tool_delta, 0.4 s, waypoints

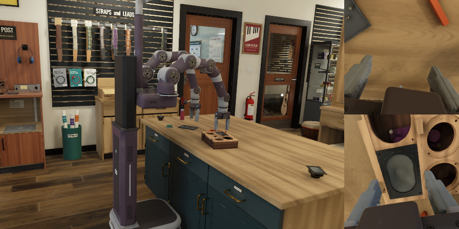R 364 460 1889, 0 100 -1, -97 0 -24, 73. L 185 436 2099, 0 100 0, 32 0 -95, 93. Base. Camera 554, 1 19 98, 100 -3 0

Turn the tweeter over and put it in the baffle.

R500500472 L447399515500500470493 B500500500
